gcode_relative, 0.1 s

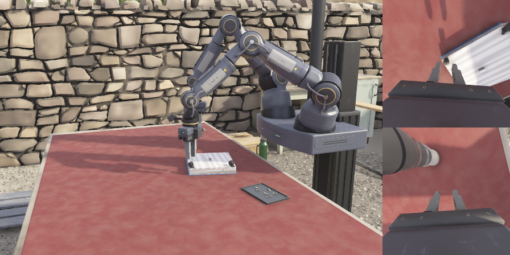R 421 -334 110, -1 0 -100, -87 49 1, 32. L 560 41 82, 0 1 -100, -76 -65 0, 28. Base. Camera 956 1373 531, -28 -93 -24, -96 29 -2

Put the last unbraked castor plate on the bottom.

T1 G91 G1 X-17.7 Y-8.0 Z1.2 A0.0 B0.0 C2.3 S35.3
T2 G91 G1 X-6.3 Y14.0 Z4.3 A0.0 B0.0 C-4.7 S28.0
